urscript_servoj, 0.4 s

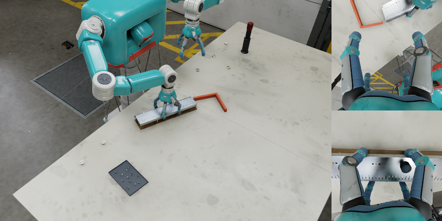R joints 66 48 -70 105 -104 85 47, 436 -183 35, 0 0 -100, -92 -38 0, 103, tips 0 -60 124, 56 0 123, 0 56 123, -54 0 124. L joints 101 28 -63 89 -79 101 -7, 419 12 280, 0 0 -100, 0 -100 0, 126, tips 0 73 123, 73 0 123, 0 -73 123, -73 0 123. Torso joints 386. Base. Camera 1113 -1037 1091, -45 56 -70, 78 63 0
servoj([1.1567, 0.8388, -1.2218, 1.8329, -1.8230, 1.4794, 0.8152]) # right
rq_move(47) # right
set_thumb([0.000, -0.060, 0.124]) # right
set_index([0.056, 0.000, 0.123]) # right
set_middle([0.000, 0.056, 0.123]) # right
set_ring([-0.054, 0.000, 0.124]) # right
servoj([1.7700, 0.4972, -1.1062, 1.5455, -1.3712, 1.7665, -0.1187]) # left
rq_move(0) # left
set_thumb([0.000, 0.073, 0.123]) # left
set_index([0.073, 0.000, 0.123]) # left
set_middle([0.000, -0.073, 0.123]) # left
set_ring([-0.073, 0.000, 0.123]) # left
set_torso([0.386])
set_base([0.000, 0.000, 0.0000])

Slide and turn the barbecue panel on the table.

servoj([1.1447, 0.8810, -1.2493, 1.9801, -1.8380, 1.4746, 0.6605]) # right
rq_move(77) # right
set_thumb([0.001, -0.052, 0.124]) # right
set_index([0.038, -0.005, 0.123]) # right
set_middle([0.003, 0.040, 0.123]) # right
set_ring([-0.042, -0.005, 0.124]) # right
servoj([1.7706, 0.4965, -1.1063, 1.5456, -1.3713, 1.7667, -0.1179]) # left
